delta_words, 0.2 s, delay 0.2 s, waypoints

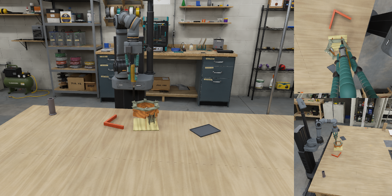R -76 309 1236, 0 100 -3, -67 2 75, 30. Base. Camera 595, 0 33 94, 100 0 0

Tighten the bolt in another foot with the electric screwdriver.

R up 1 away 1 tipaway 0 close 10 B500501500
